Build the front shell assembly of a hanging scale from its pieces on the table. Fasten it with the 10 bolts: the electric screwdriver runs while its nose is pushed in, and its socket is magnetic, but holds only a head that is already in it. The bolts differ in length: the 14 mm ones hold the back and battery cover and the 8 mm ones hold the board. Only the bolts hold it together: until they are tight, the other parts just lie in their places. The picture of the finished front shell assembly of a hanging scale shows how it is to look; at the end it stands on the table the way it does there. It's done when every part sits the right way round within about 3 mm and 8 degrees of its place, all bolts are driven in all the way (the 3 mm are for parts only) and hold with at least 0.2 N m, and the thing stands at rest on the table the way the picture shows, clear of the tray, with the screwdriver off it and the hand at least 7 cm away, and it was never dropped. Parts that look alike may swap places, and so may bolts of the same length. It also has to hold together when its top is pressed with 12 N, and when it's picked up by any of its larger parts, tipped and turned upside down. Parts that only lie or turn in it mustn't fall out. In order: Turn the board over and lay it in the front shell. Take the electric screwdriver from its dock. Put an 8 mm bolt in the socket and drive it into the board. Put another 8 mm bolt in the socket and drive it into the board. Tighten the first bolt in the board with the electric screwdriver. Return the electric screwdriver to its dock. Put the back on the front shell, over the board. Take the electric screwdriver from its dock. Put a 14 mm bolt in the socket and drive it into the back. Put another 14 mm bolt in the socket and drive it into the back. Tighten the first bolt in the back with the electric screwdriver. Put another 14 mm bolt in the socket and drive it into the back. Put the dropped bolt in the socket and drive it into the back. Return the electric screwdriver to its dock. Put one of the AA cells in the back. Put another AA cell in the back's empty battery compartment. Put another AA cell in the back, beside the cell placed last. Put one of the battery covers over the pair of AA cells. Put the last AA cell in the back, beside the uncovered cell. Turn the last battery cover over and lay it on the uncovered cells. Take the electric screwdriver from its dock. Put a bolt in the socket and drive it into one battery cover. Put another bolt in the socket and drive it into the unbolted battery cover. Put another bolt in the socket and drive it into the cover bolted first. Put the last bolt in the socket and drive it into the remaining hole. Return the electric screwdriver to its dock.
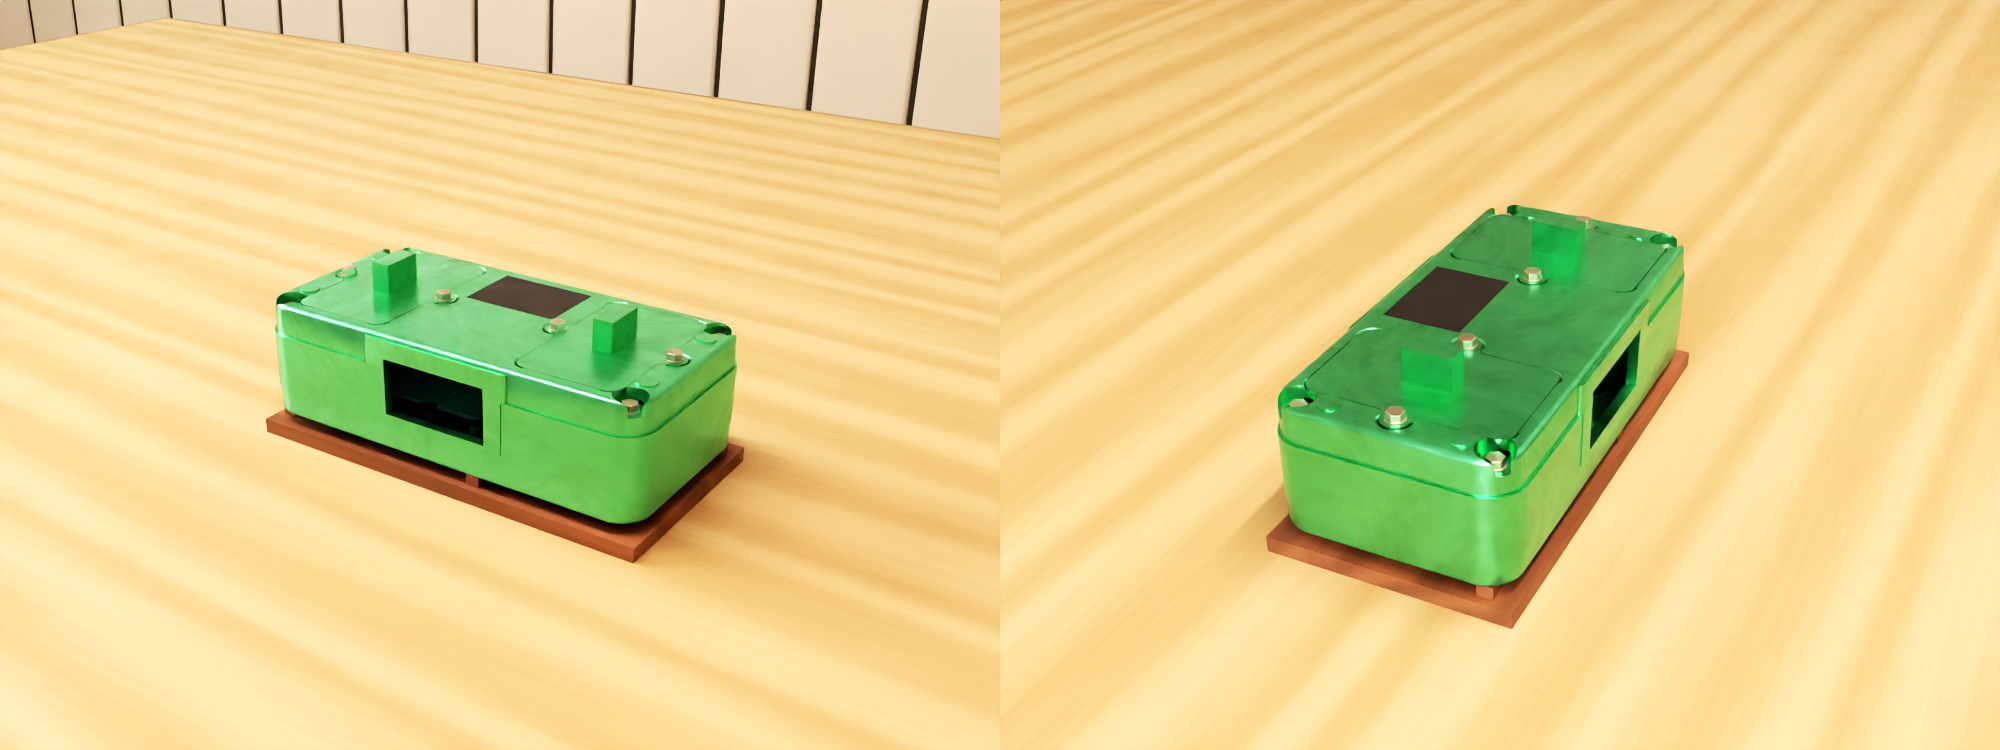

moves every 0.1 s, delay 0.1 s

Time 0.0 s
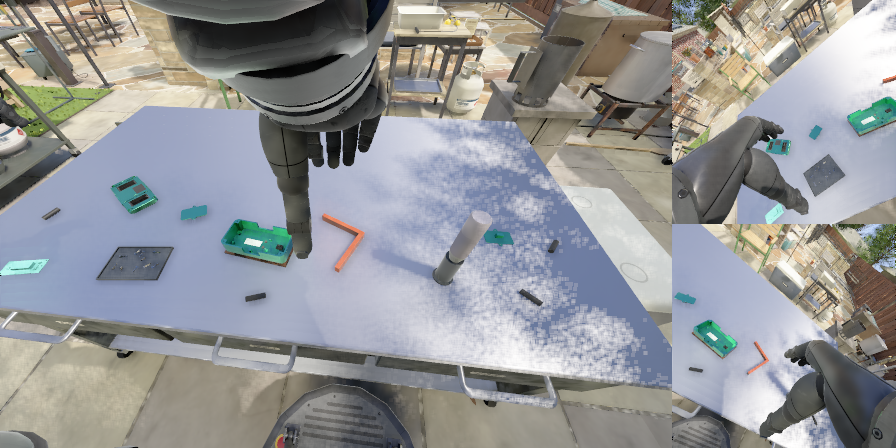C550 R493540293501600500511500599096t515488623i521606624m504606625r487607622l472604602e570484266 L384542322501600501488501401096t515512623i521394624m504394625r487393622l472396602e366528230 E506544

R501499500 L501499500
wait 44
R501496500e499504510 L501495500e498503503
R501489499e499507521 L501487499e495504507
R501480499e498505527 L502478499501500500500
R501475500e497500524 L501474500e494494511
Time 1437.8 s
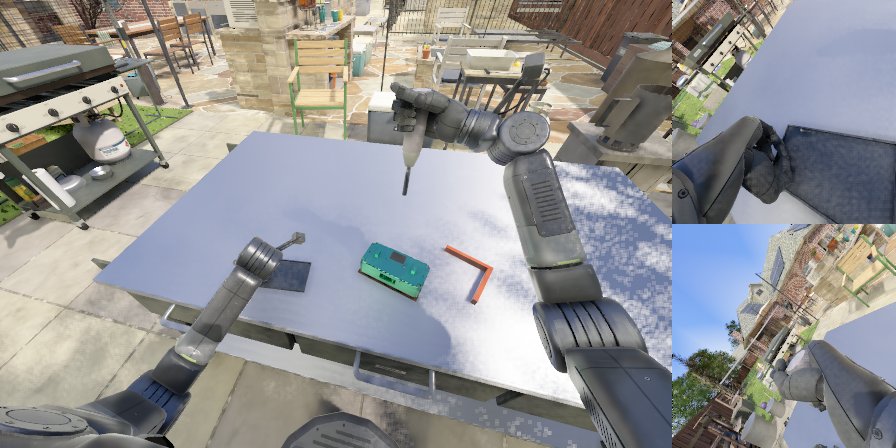C545 R522540364401491486486497599000t537565602i519534573m505533573r491528570l479527569e584590283 L446648350500600501562501421000t518461606i520448608m507457568r490459560l479460555e419627268 E514541

hold
Rt497507496l499512479
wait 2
L500498499
L501494499t500499500
L501488499i500502499m500500501r500500501
L501485499l500500501
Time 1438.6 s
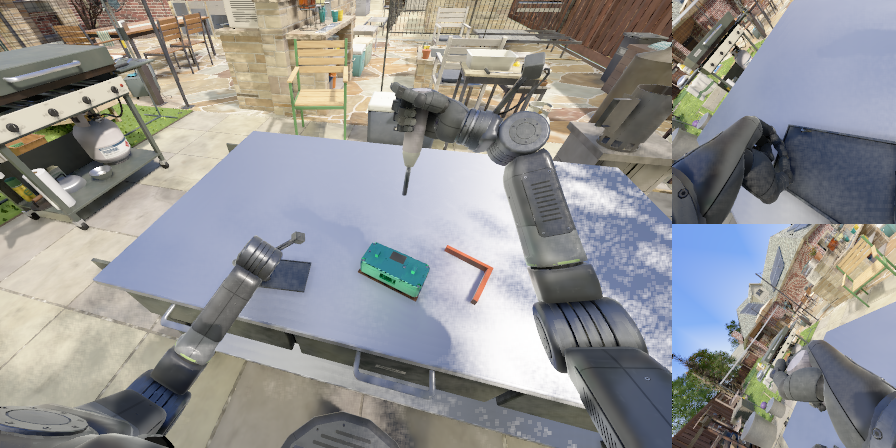C545 R522540364401491486486497599000t537565602i519534573m505533573r491528570l479527569e584590283 L446647349499600501562501421000t518461606i520448608m507457568r490459560l479460555e419627268 E514541

L501486499m500500502r500500502
L501491499m500500502l500500502
hold
Li500501499m500500502r500500501l501501501
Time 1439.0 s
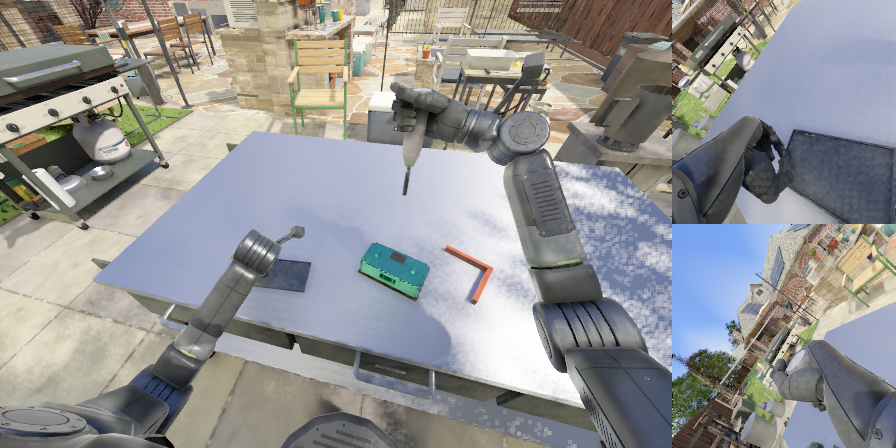C545 R522540364401491486486497599000t537565602i519534573m505533573r491528570l479527569e584590283 L447642349500600502562501421000t518461606i519448608m507457570r490459562l478460556e419627270 E514541

Lt500499500
Ll500500501
Rl498511479 Lr500500501
hold
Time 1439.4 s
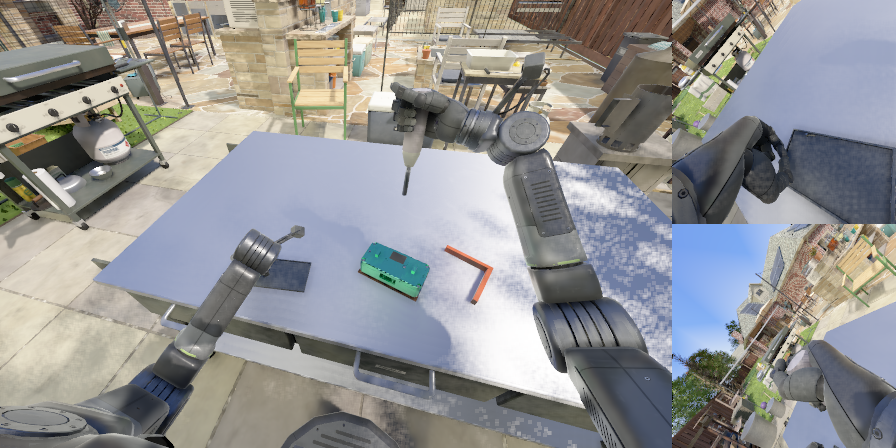C545 R522540364401491486486497599000t537565602i519534573m505533573r491528570l479527569e584590283 L447642349500600501562501421000t518461606i519448608m507457571r490459563l479461557e420627270 E514541

Lt500500499
hold
Rl499512479
hold
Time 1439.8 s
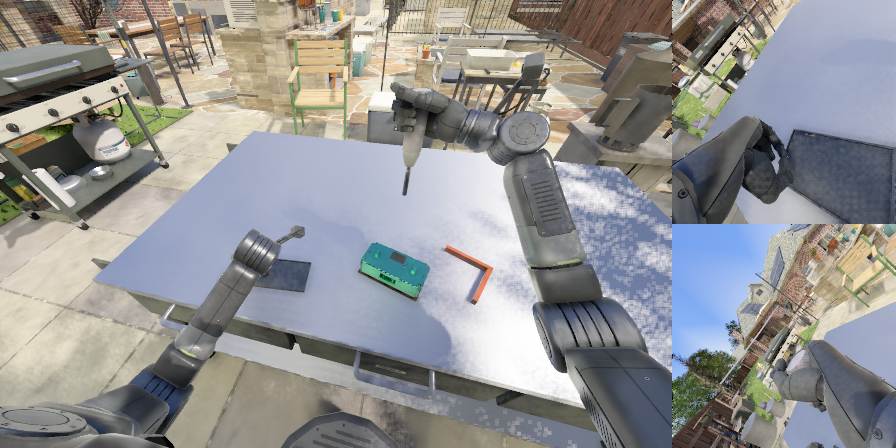C545 R522540364401491486486497599000t537565602i519534573m505533573r491528570l479527569e584590283 L447642349500600501562501421000t518461606i519448608m507457571r490459564l478460558e419627270 E514541

hold
Rl499512478 Lt500499501
hold
hold
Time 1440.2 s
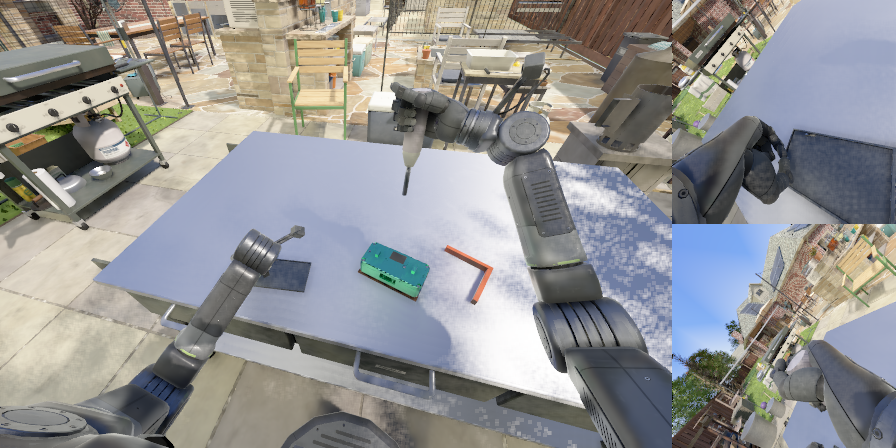C545 R522540364401491486486497599000t537565602i519534573m505533573r491528570l479527569e584590283 L447642349500600501562501421000t518462606i519448607m507457571r490459564l478460558e419627270 E514541

hold
Rl500512478
Lt500500499i500501500
hold
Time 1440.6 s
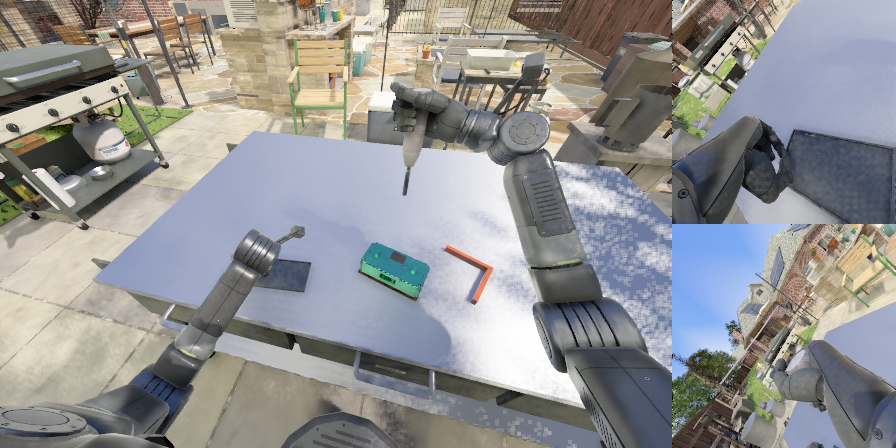C545 R522540364401491486486497599000t537565602i519534573m505533573r491528570l479527569e584590283 L447642349500600501562501421000t518462607i519448607m507457571r490459564l478460558e419627270 E514541

hold
hold
hold
Rr499514481 Lt500499500
Rl499512478
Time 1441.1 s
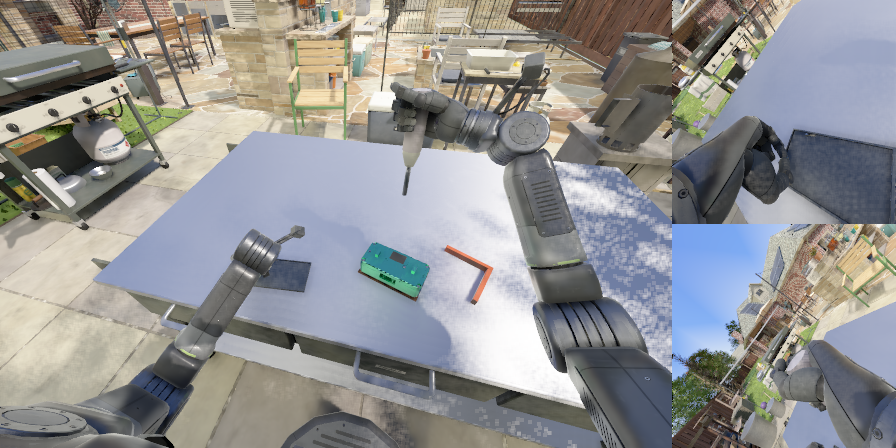C545 R522540364401491486486497599000t537565602i519534573m505533573r491528570l479527569e584590283 L447642349500600501562501421000t517462606i519449608m507457571r490459564l478460558e419627270 E514541

hold
hold
Rt498508495
hold
hold
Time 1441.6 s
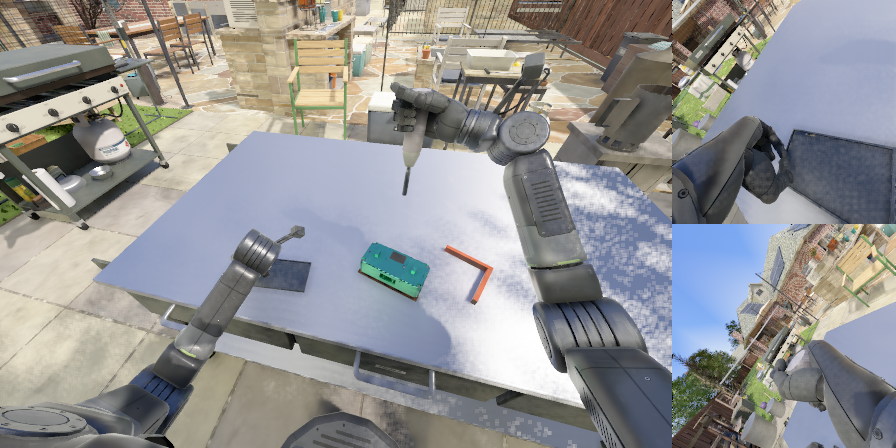C545 R522540364401491486486497599000t537565602i519534573m505533573r492528570l479527569e584590283 L447642349499600501562501421000t518462607i519448608m507457571r490459564l478460558e419627270 E514541

hold
Rr498514481
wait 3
Rt497508496 Lt500499499
hold
Rl498511479
hold
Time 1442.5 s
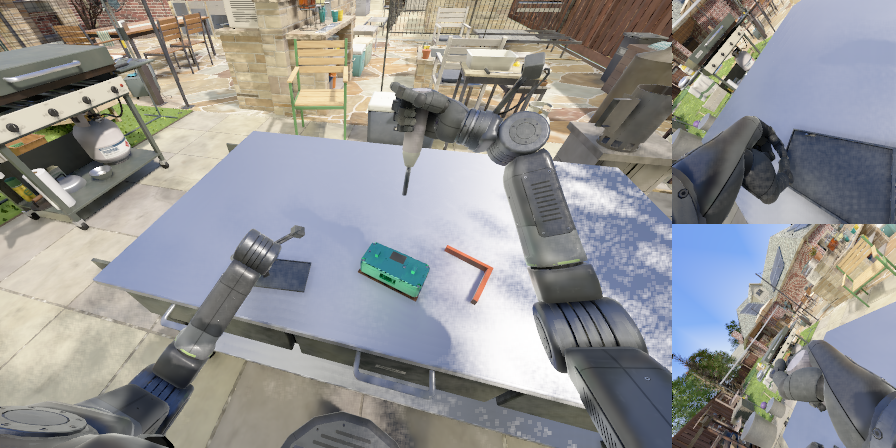C545 R522540364401491486486497599000t537565603i519534573m505533573r491528570l479527569e584590283 L447642349499600501562501421000t517462606i519448608m507457571r490459564l478460558e419627270 E514541

Rt496508495
hold
Rl499512479
hold
Rt497508495
hold
Rl499512478
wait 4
Rl500512478
hold
Rt497508494
hold
hold
hold
Rt497507496
Rl499512478
hold
Ri502511481
hold
hold
Rt497507497
hold
hold
hold
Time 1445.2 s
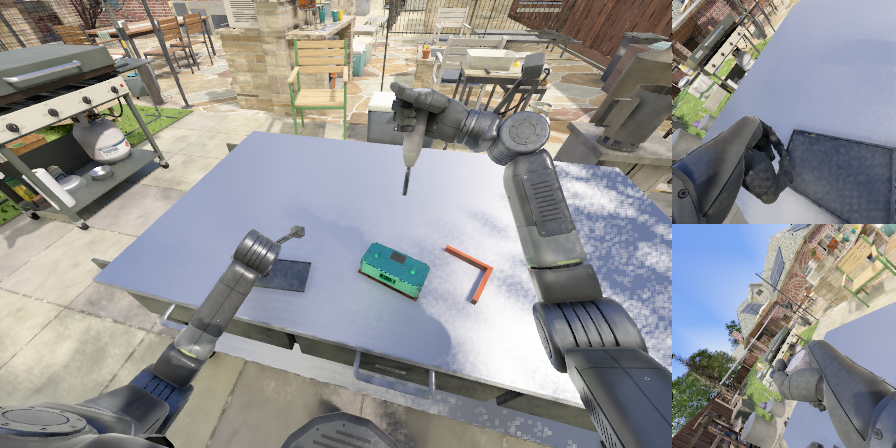C545 R522540364401491486486497599000t537565602i519534573m505533573r491528570l479527569e584590283 L447642349499600501562501421000t517462606i519448608m507457571r490459564l478460558e419627270 E514541

Rt496508495
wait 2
Rl498511479
hold
L500494499
L501489499
Rr498514480l499512479 L499483501501502501500
L496480503501505504500
L490479507501509510500
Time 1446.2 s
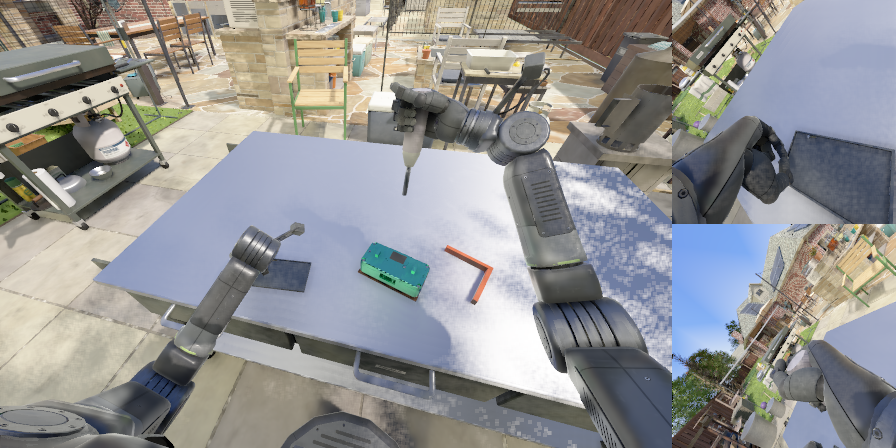C545 R522540364401491486486497599000t537565602i519534573m505533573r491528570l479527569e584590283 L447639349499600502561502421000t517462606i519448608m507457571r490459564l478460558e420626272 E514541

Rl499512478 L487484511500514515500
Rt497508495 L484487514501517518500
L484488514501519518500
Rl500512478 L488487514501519519500
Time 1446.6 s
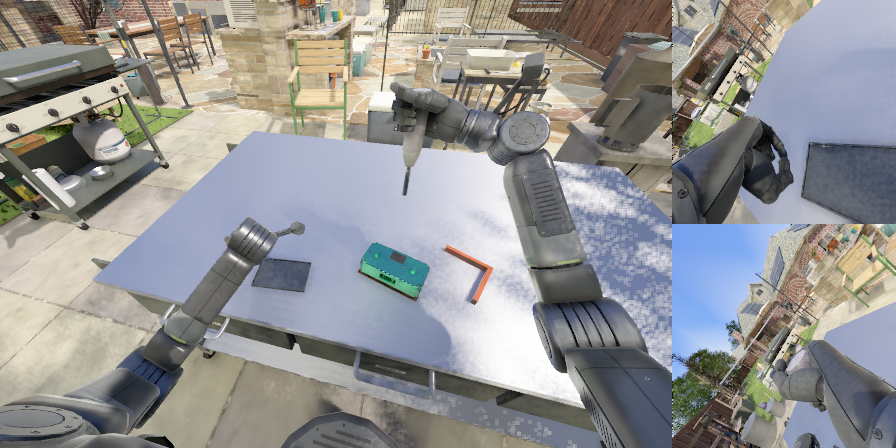C545 R522540364401491486486497599000t537565602i519534573m505533573r491528570l479527569e584590283 L442633353485599503548510413000t517462606i519448608m507457571r490459564l478460558e413621277 E514541

L493488513501519519500
L501488510501519519500e483484510
L507488508502519519500
R505498497 L514488506502519519500
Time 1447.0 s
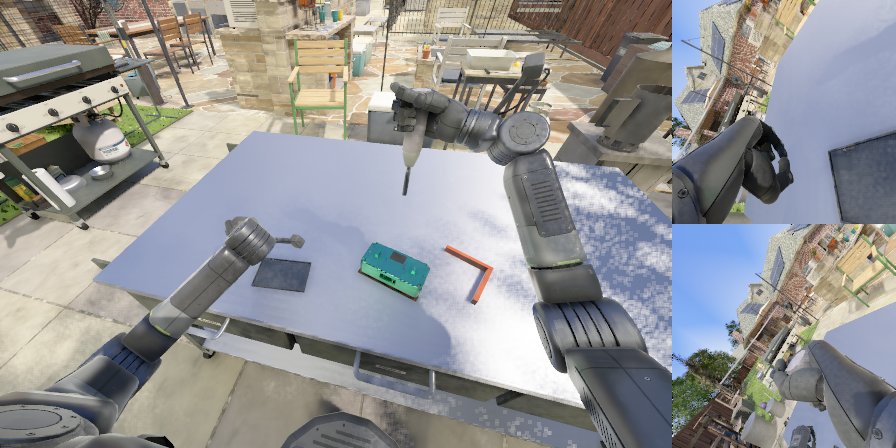C545 R522540364401491486486497599000t537565602i519534573m505533573r491528570l479527569e585590283 L438629359461591512520521404000t517462606i519448608m507457571r490459564l478460558e405615280 E514541

R510497495 L519488505501519519500
R519497493 L526488504501519519500
R525498492l499512478 L531488502501519519500
R508498496e506498498 L537488501501519519500
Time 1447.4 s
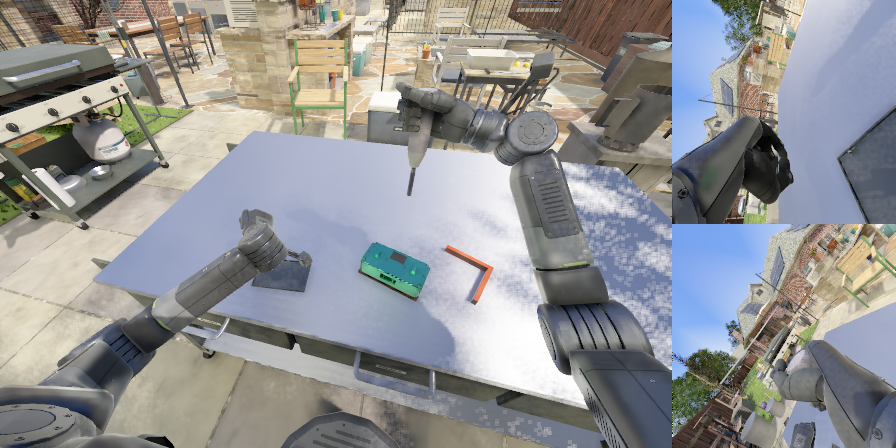C545 R526539363401491486486497599000t537565602i519534573m505533573r491528570l479527569e587591282 L444623363441576528484523404000t517462606i519448608m507457571r490459564l478460558e404611285 E514541

R477497503501499499500i503510480 L541489499501519519500
R451496509 L546490498501519519500
R443496512 L549491496501518518500
R443496511 L553491494501517516500
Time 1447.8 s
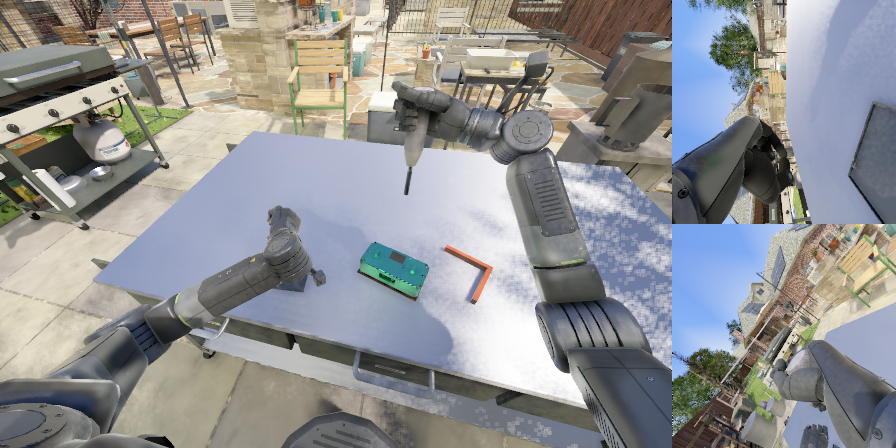C545 R520539364401491485485496599000t537565602i520534573m505533573r491528570l479527569e583590283 L460619363433558546454515413000t517462606i519448608m507457571r490459564l478460558e410611291 E514541

R446496510 L555491492501515515500e533500519
R447498510e470490513 L555492492501514514500
R447498511e473484513 L555492493501514513500
R455507506e485487508 L551493493501513512500
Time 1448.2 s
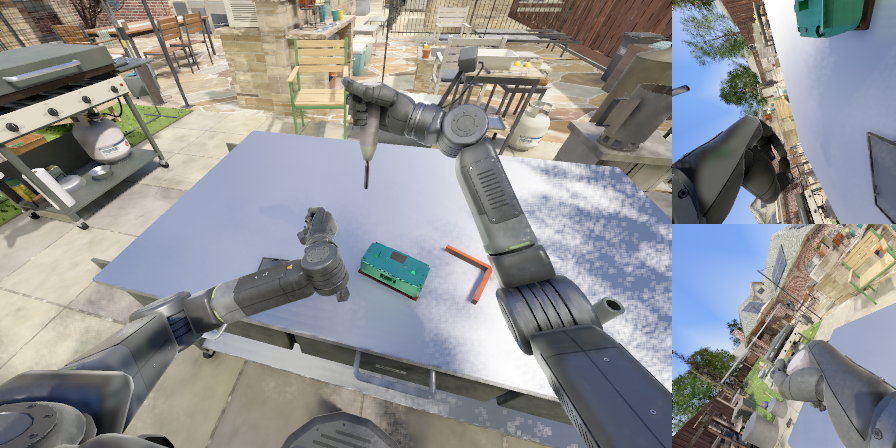C545 R498538369402491485485496599000t537565602i520534573m505533573r491528570l479527569e571586289 L482615361433542561434504425000t518462606i519448608m507457571r490459564l478460558e424611298 E514541

R467516498e496497501 L546493493501511511500
R486527490i502511480l499511479 L535495494500508508500
R501531483r498515481e512524487 L524496496500506505500
R510532482 L513497498
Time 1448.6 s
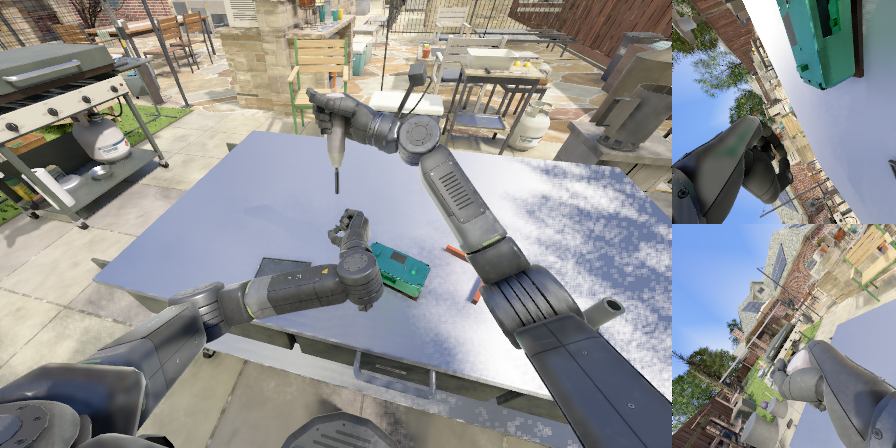C545 R484545370402491485485496599000t537565602i520534573m505533573r491527569l479527569e567586290 L500613359437532571424494436000t518461606i519448608m507457571r490459564l478460558e437610302 E514541

R511527483r498515482 L505498498500501501500
R507521487
R503515492
R500508496r498515483 L499499499
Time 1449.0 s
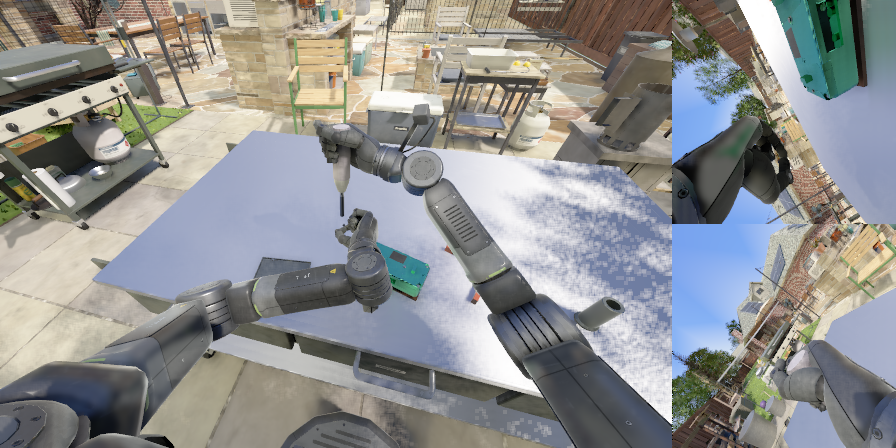C545 R487557364401491486486497599000t537565602i519534573m505533573r491527569l479527569e572596284 L503612359438530573422492438000t518461606i519448608m507457571r490459564l478460558e439610303 E514541

hold
R500498499
hold
hold
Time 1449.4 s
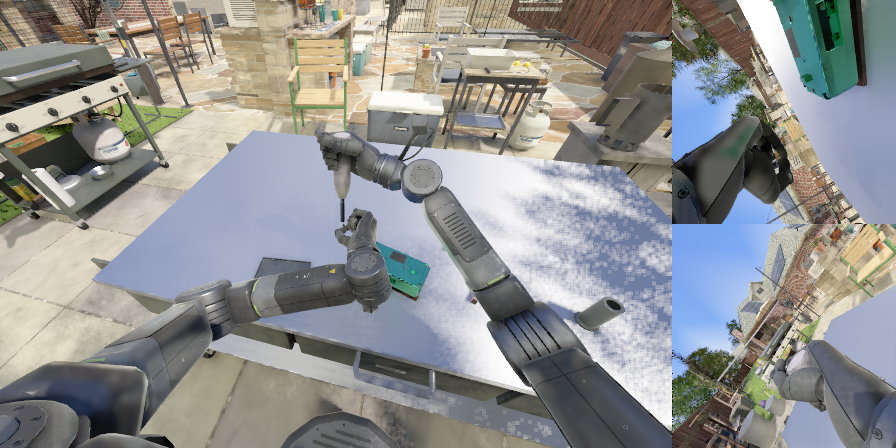C545 R487559363401491485486496599000t537565602i519534573m505533573r491527569l479527569e572598283 L503612359439531573422492438000t518461606i519448608m507457571r490459564l478460558e438610303 E514541

hold
Rr498516483
Rt497508494
Rr498516484
hold
hold
Rt498507496
hold
hold
Rt497507496r498514482
hold
hold
hold
Rt497507496
hold
Rr499514481
hold
Rt497507497
hold
Rl499512478
hold
hold
hold
Rt496508495r498514481
hold
hold
hold
hold
Rt497508495
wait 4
Rr498514480
hold
R500498499500501499500
R500499500500502499500
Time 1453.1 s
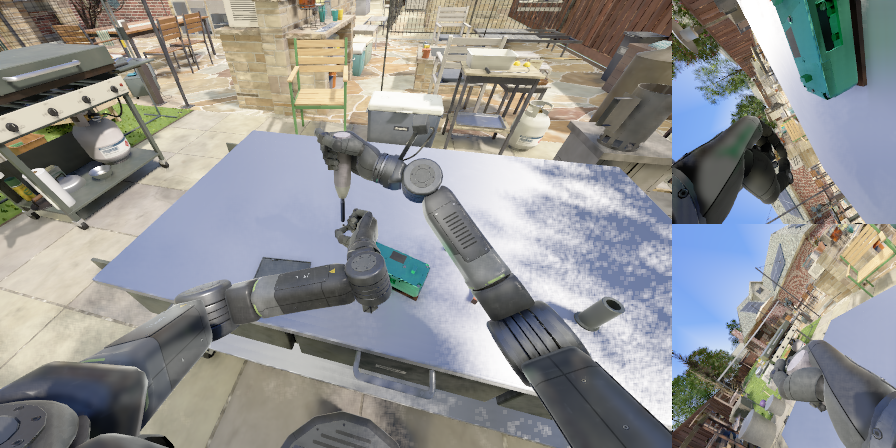C545 R487559363401491485486496599000t537565602i519534573m505533573r491528570l479527569e571598283 L503612359439531573422492438000t518461606i519448608m507457571r490459564l478460558e438610303 E514541

R500499501500506499500e507497499 L501499500500499500500
R500499503500509498500 L501499501500498500500
R500498504500512497500 L500498501500497501500
R501499504500513497500t497508494 L500498500500497501500
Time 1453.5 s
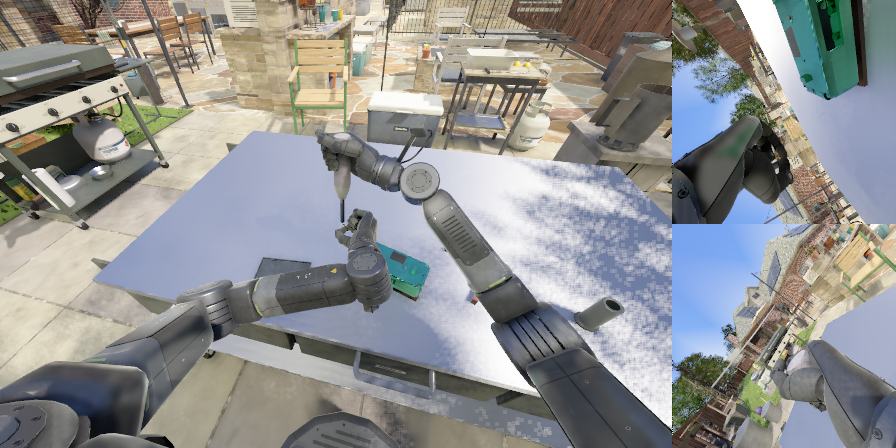C545 R487560364401492492493497600000t537565602i519534573m505533573r491527568l479527569e574597282 L504612359438531572423492437000t518461606i519448608m507457571r490459564l478460558e439610303 E514541

R500499502501510498500l500512478 L500498500
R500499501501507499500r498515482e502500500 L500498500500498500500
R499498500500504499500
Rt497507496r499515483
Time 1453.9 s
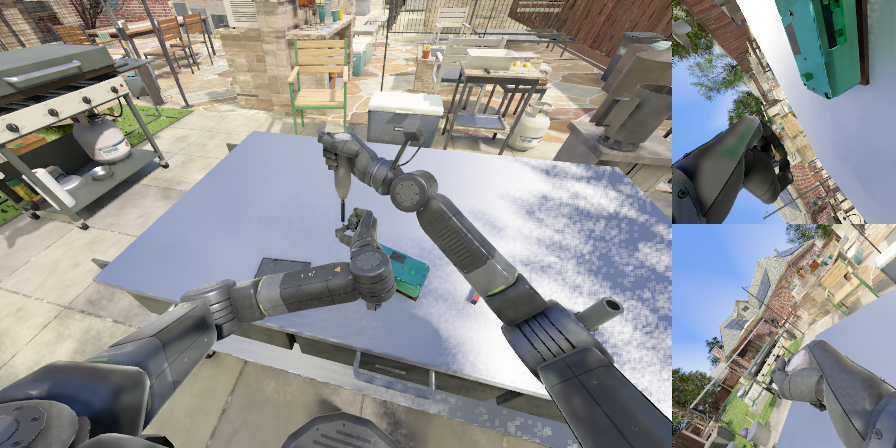C545 R487560367400494506506496600000t537566601i519534573m505533573r491527568l479527569e577596282 L503612360435530570425491435000t518461606i519448608m507457571r490459564l478460558e441610304 E514541

hold
hold
Rl499511478
Rr498515483
Rt497507496 L500499499
hold
Rr498516484
hold
Rt497507497
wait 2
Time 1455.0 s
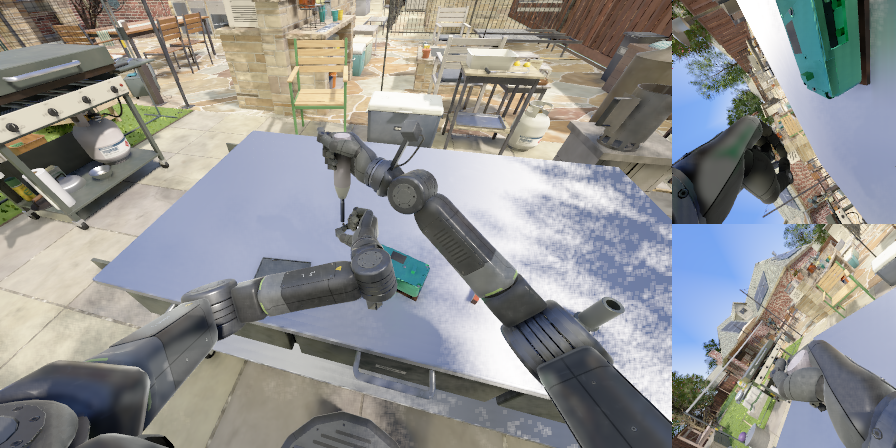C545 R487560367401494508508497600000t537565601i519534573m505533573r492528569l479527569e577597282 L503612360435530569426491434000t518461606i519448608m507457571r490459564l478460558e441609304 E514541

hold
hold
hold
hold
Rt496508495
Rr498516484
hold
hold
hold
hold
Rt497508495
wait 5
Rr498514482
Rt497508494
Rl499511479
hold
hold
Rt497507496
L500499499
L500501501
L500502502
L500502502
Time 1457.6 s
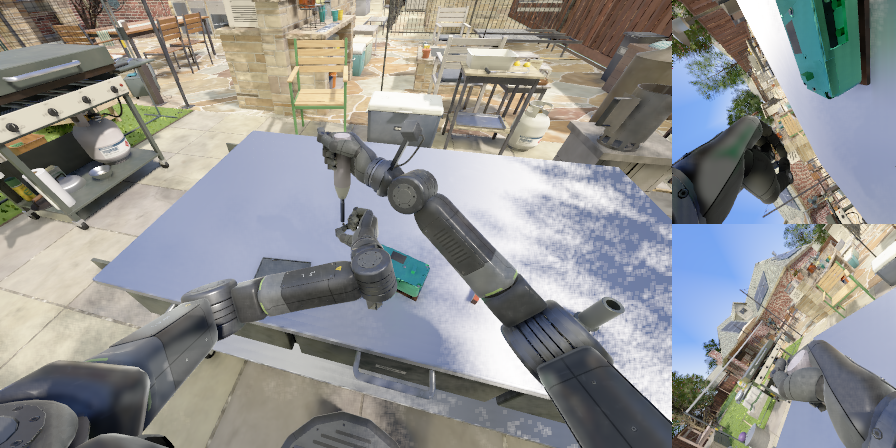C545 R487560367401494508508497600000t537566601i519534573m505533573r491528570l479527569e577597282 L503612360435530569426491434000t518461606i519448608m507457571r490459564l478460558e441610304 E514541

L500499500
hold
Rt497506496r498514481
hold
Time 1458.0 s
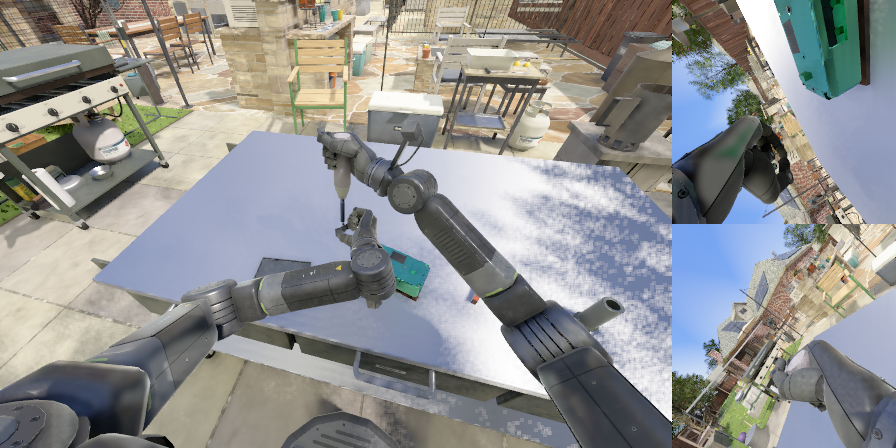C545 R487560367401494508508497600000t537566601i519534573m505533573r491528570l479527569e577597282 L503613361435530569426491434000t518461606i519448608m507457571r490459564l478460558e441610304 E514541

Rt497506497
hold
hold
hold
Rr498515483
Rt497507496
hold
hold
Rl500512478
hold
hold
Rr498516484
hold
Rl499511478
hold
hold
hold
hold
hold
Rt497508496
Rr498516484
hold
Rt497508495
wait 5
Rr498516485
hold
hold
Lt500498499i500503498
Rr499515483 L499497500501499500500t500497499i501504498m500499498r500500498l501500498
Rt497508494 L499496500501498500500m500500497r500500497
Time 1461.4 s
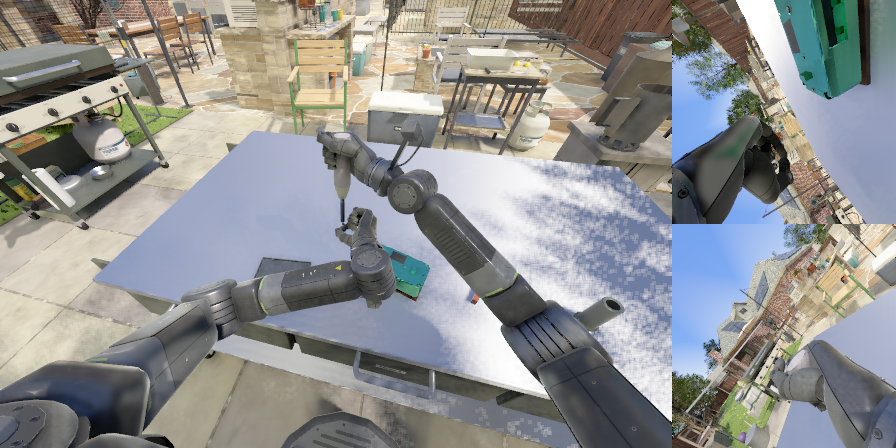C545 R487560367401494508508497600000t537565602i519534573m505533573r491529570l479527569e577597282 L503613361435530569426491434000t518461606i519448608m507457571r490459564l478460558e441610304 E514541

L500495500500498500500m500500497l500500498
L500496500m500500497r499500497l500500498
L500497500500499500500l500500498
Rt497508496r498514482 Lm500499498r500499498l500499498
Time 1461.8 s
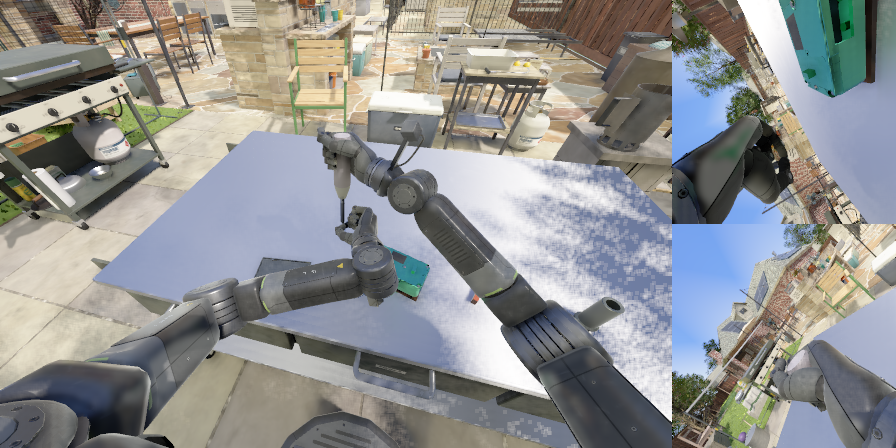C545 R487560367401494508508497600000t537566601i519534573m505533573r492529570l479527569e576597282 L503612361433530568427491432000t517461606i520449608m507456568r490459561l479460555e442609304 E514541

L500497499
Lr500499499
L499498499
Rt497508495
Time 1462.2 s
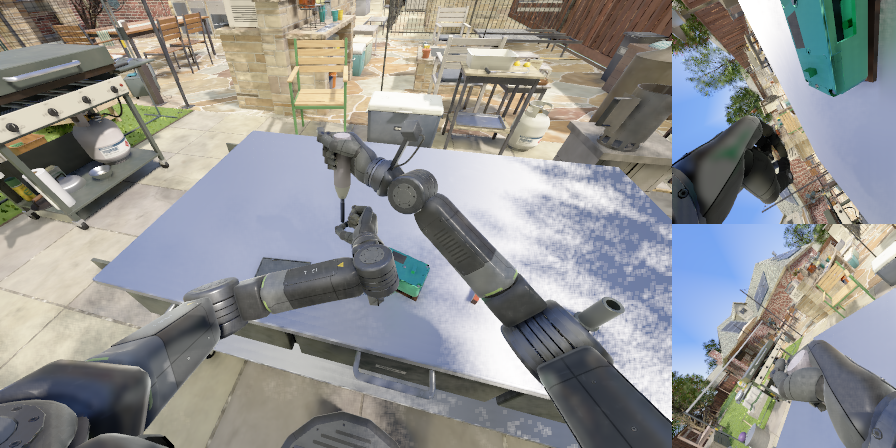C545 R487560367400494508508497600000t537565602i519534573m505533573r491528570l479527569e577596282 L503611361433530568427491432000t518461606i520449608m507456566r490458559l478459553e442609304 E514541

L499498499
L500498498
Rr498514482 L501498498
hold
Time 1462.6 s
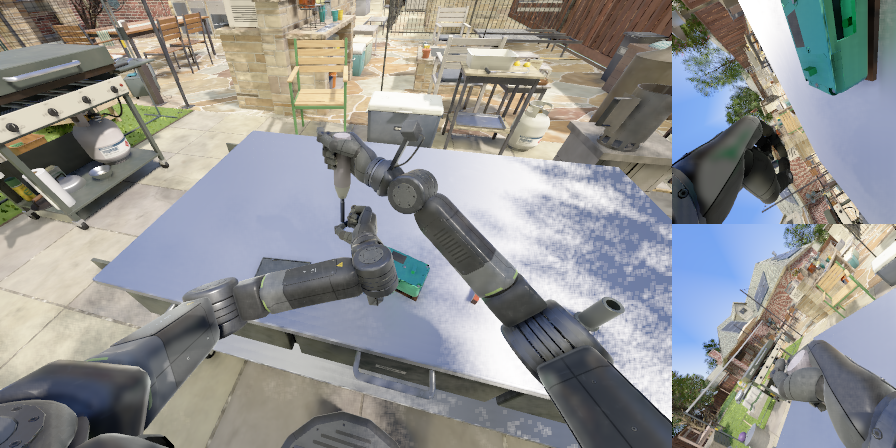C545 R487560367400494508508497600000t537565602i519534573m505533573r491528570l479527569e577596282 L502611361433530568427491432000t517461606i520449608m507455566r490458558l478459553e442609304 E514541

L502498499i500504497
hold
Rr498514481 L500499500
hold
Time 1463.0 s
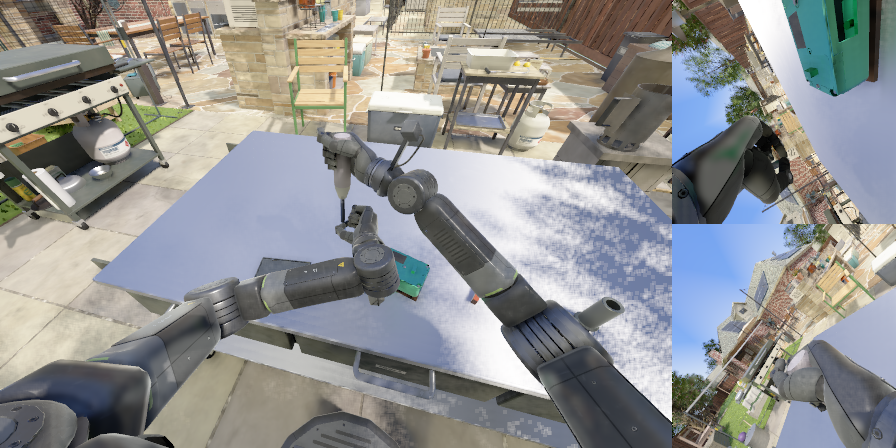C545 R487560367400495508508497600000t537565602i519534573m505533573r491528570l479527569e577596282 L503611361433530568428491432000t517461606i519449608m507456566r490458558l478459553e443609304 E514541

L499499499
hold
L500498498t501497499
L500498499
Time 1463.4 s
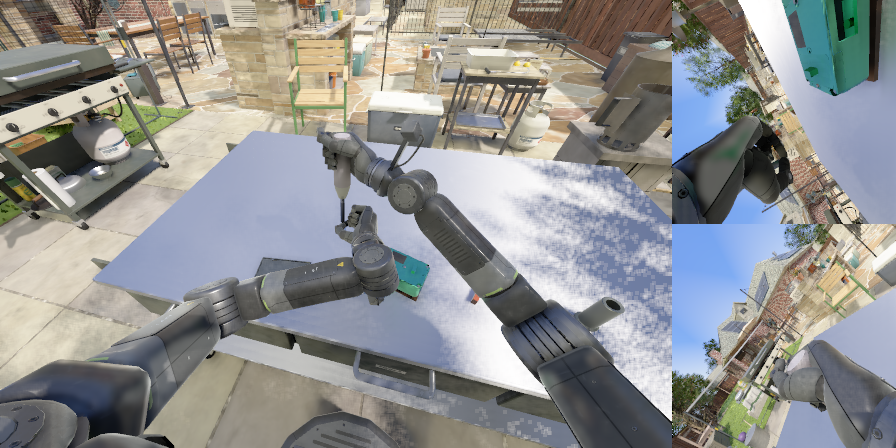C545 R487560367400494508508496600000t537565602i519534573m505533573r491527568l479527569e577596282 L503611361433530568427491432000t517461606i519449608m507456566r490458558l478459553e442609304 E514541

Rr499515483
L500498499
hold
hold
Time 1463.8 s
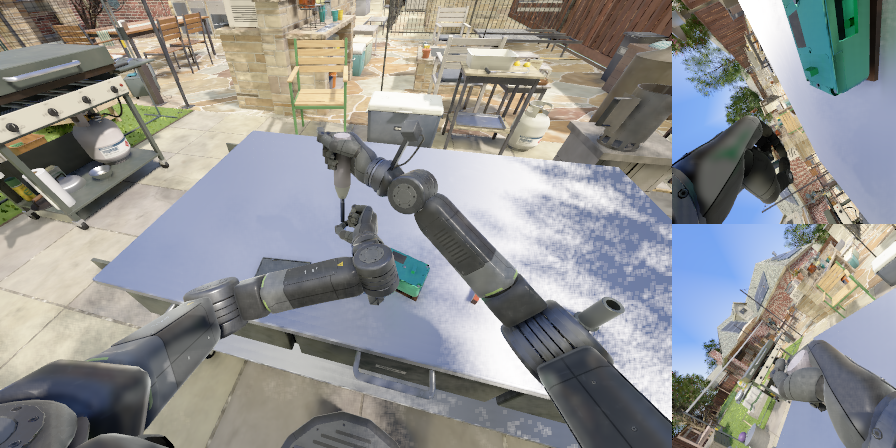C545 R487560367400494508508496600000t537565602i519534573m505533573r492527568l479527569e577596282 L503611361433530568427491432000t518462606i519449608m507456566r490458558l478459553e442609304 E514541

hold
Li501504497
Rr498515484
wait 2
L500500499
Rt496508495
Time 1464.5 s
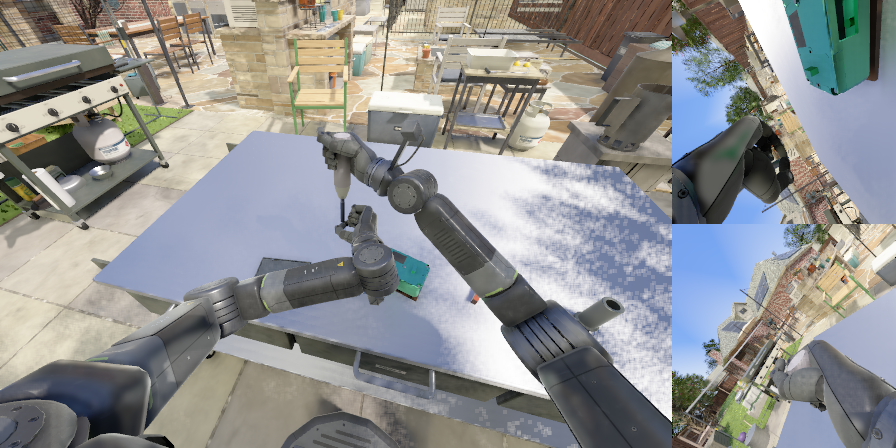C545 R487560367400494508508497600000t537565602i519534573m505533573r492527569l479527569e577596282 L503611361433530568427491432000t518462606i519449608m507456566r490458558l478459553e442609304 E514541

L500501499
hold
Rr498516484
hold
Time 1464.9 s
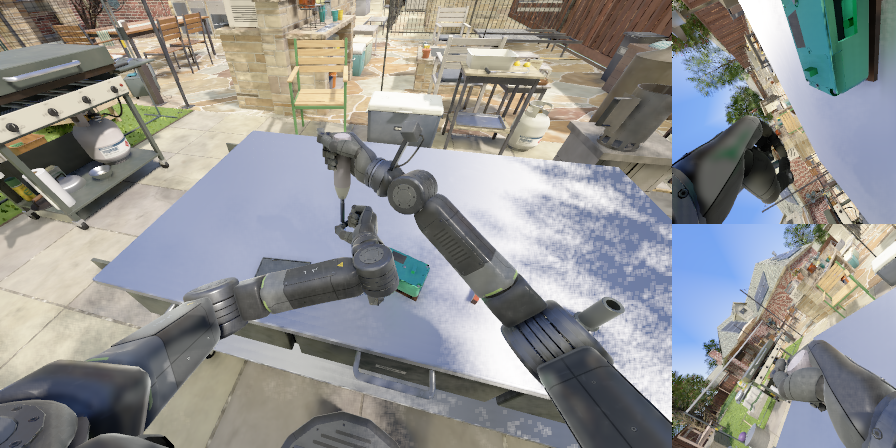C545 R487560367401494508508497600000t536565602i519534573m505533573r492527569l479527569e577597282 L503611361433530568427491432000t518462607i519449608m507456566r490458558l478459553e442609304 E514541

hold
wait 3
Rt497508496
Rr498516485 L500498499
Lt500498499i500502498
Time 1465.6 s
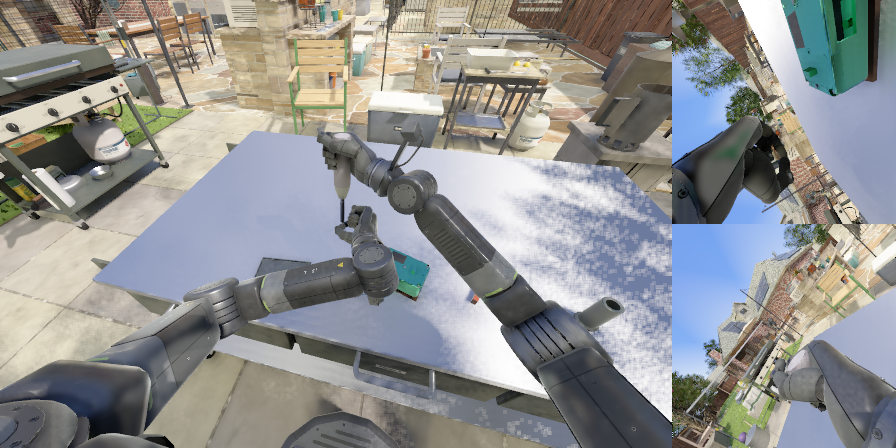C545 R487560367401494508508496600000t537565602i519534573m505533573r492528569l479527569e576597282 L503611361433530568427491432000t518462607i519449608m507456566r490458558l478459553e442609304 E514541

Rt497508495 Lt500499500i500501500
Lt500501500i500499500
Lt500502500i500498500
Lt500503500i500497500
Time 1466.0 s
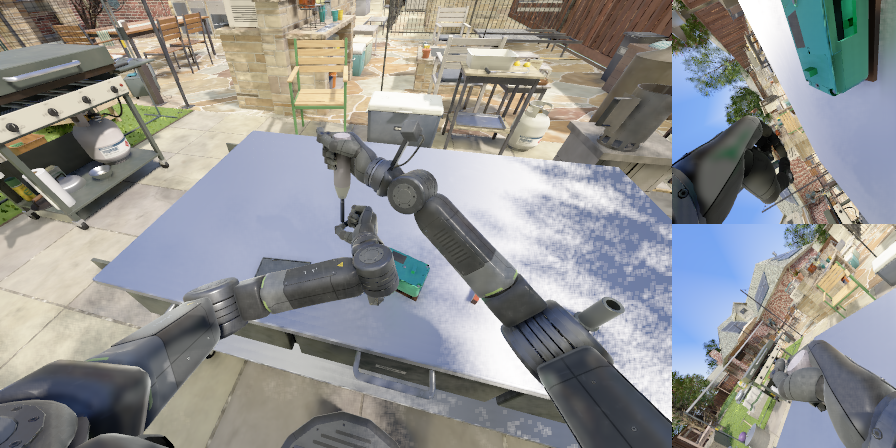C545 R487560367400494508508496600000t537565603i519534573m505533573r491529570l479527569e577596282 L503611361433530568427491432000t518462607i519449608m507456566r490458558l478459553e442609304 E514541

Rr498514483 Lt500503500i500497500
Rt497508494 Lt500504500i499493500m500501503r500500502l500501502
Lt500502500m500501505l501502503
Li499496500m499500506
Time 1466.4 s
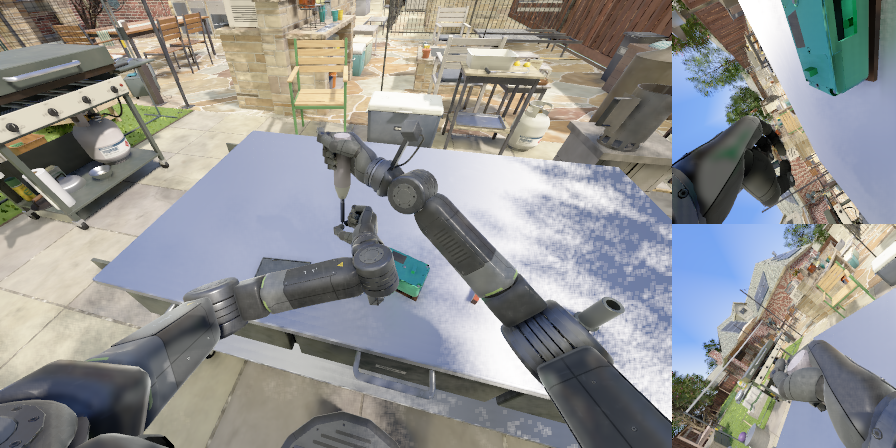C545 R487560367400494508508496600000t537565602i519534573m505533573r491528570l479527569e577596282 L503611361433530568427491432000t518465607i519444608m507456566r490458559l478459554e442609304 E514541

Rr498514482 Lt500499500m499500505r500500502l501501503
Lm500500502l500500502
Lm500500502r500500502l500500502
Rt497507496 Lr500500502l500500502
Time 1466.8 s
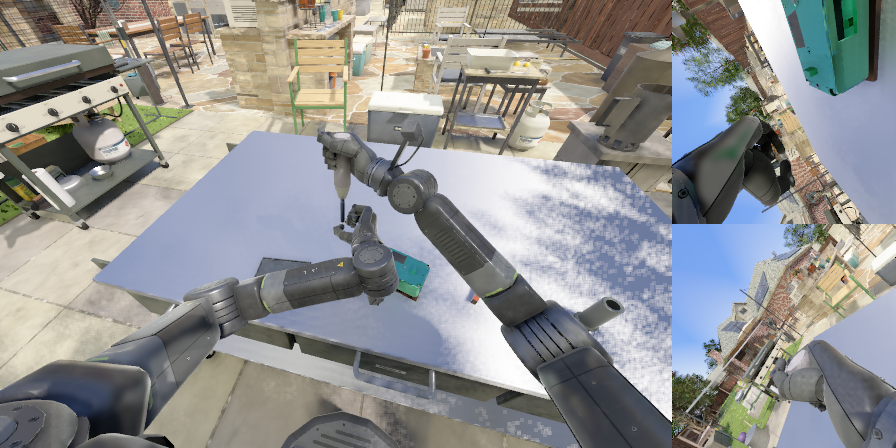C545 R487560367401494508508497600000t537566601i519534573m505533573r491528570l479527569e577597282 L503611361433530568427491432002t518466607i518440608m506457573r490458562l479461558e442609304 E514541

Lr500500502
Lr500500502
hold
Lr500501501
Rr499514482 Lr500501501
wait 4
Rr498514481
Rm500510483
hold
hold
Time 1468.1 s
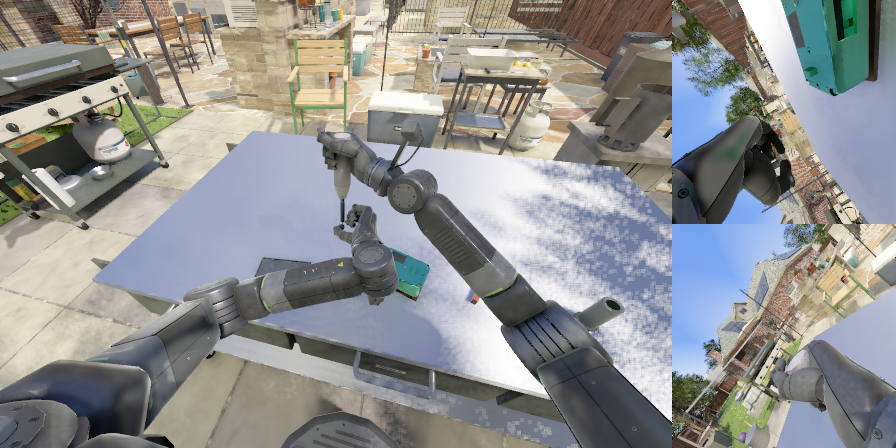C545 R487560367401494508508497600000t537566601i519534573m505533573r491527568l479527569e577597282 L503611361433530568427491432002t518465607i518440608m506457574r490460566l479461559e442609304 E514541

hold
hold
Rr498515483
hold
Rt497508496
hold
Rr498516484
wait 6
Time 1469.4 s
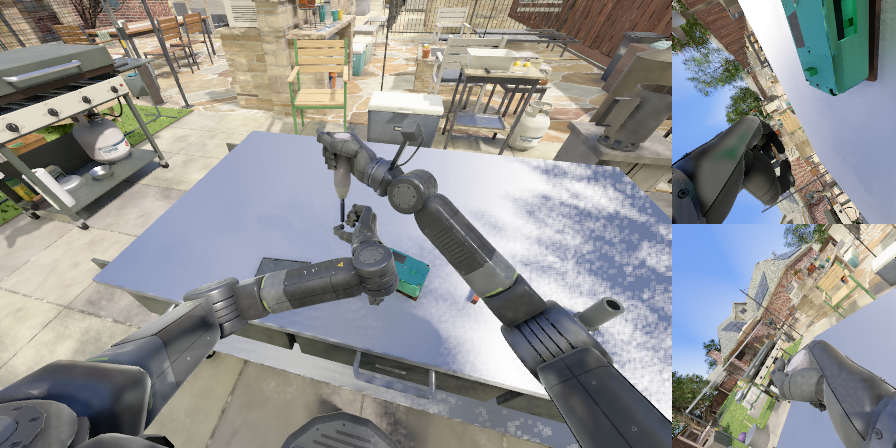C545 R487560367401494508508497600000t537565602i519534573m506533573r491527569l479527569e577597282 L503611361433530568427491432002t518465607i518440608m506457574r490460566l479461559e442609304 E514541

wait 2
Rr498516484
hold
R500496499 L500500498
R500491500 L500502497
R499485502r498516485 L503502495
R496480504 L508499490
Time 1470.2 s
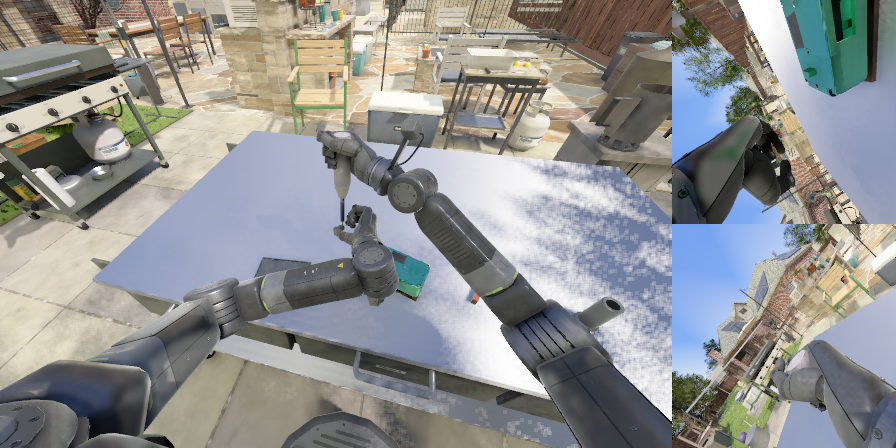C545 R487559367401494508508497600000t537565602i519534573m506533573r491528569l479527569e576596282 L503612361433530568427491432002t518465607i518440608m506457574r490460566l479461559e442609304 E514541

R495476507 L509495485500502500500
R496473509t497509494 L505492481500505500500
R506477506500499499500 L499491483500507499500
R525491495501498499500r499515483 L496493487500506499500
